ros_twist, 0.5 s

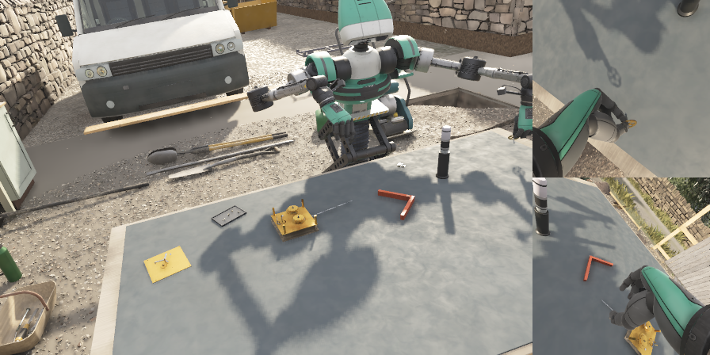R 500 -300 991, 0 0 -100, 94 34 0, 28, tips 15 17 124, 15 76 125, 6 43 74, -10 40 66, -21 39 60. L 558 405 856, -49 23 -84, -75 38 54, 0, tips 15 -40 123, 17 -52 125, 7 -45 65, -10 -42 58, -21 -41 53. Base. Camera 1676 -831 1563, -86 17 -47, 26 96 -14

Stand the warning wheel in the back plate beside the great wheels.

right_twist: {linear: {x: 0.000, y: 0.000, z: 0.000}, angular: {x: 0.00, y: 0.00, z: 0.00}}
right_gripper: {position: 0.028}
right_thumb: {thumb_x: 0.000, thumb_y: 0.000, thumb_z: 0.000}
right_index: {index_x: 0.000, index_y: 0.000, index_z: 0.000}
right_middle: {middle_x: 0.000, middle_y: 0.000, middle_z: 0.000}
right_ring: {ring_x: 0.000, ring_y: 0.000, ring_z: 0.000}
right_little: {little_x: 0.000, little_y: 0.000, little_z: 0.000}
left_twist: {linear: {x: 0.001, y: 0.003, z: 0.198}, angular: {x: 0.00, y: 0.00, z: 0.00}}
left_gripper: {position: 0.000}
left_thumb: {thumb_x: 0.000, thumb_y: 0.000, thumb_z: 0.000}
left_index: {index_x: 0.000, index_y: 0.000, index_z: 0.000}
left_middle: {middle_x: 0.000, middle_y: 0.000, middle_z: 0.000}
left_ring: {ring_x: 0.000, ring_y: 0.000, ring_z: 0.000}
left_little: {little_x: 0.000, little_y: 0.000, little_z: 0.000}
cmd_vel: {linear: {x: 0.000, y: 0.000}, angular: {z: 0.000}}
